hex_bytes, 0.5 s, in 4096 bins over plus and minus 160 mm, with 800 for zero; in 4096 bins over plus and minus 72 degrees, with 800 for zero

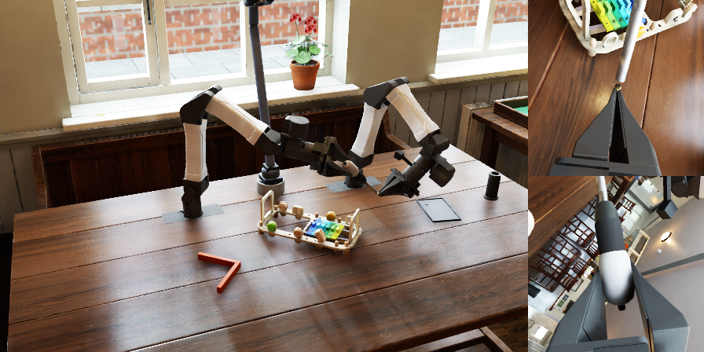R 250 733 1542, 95 14 -28, 31 -62 72, 34. L 362 847 1604, -71 65 -27, -43 -10 90, 2. Camera 952, 0 44 90, 100 1 0

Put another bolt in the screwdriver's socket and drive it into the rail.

8067F47FF800800800AE383780C8107FD8187F1FFF
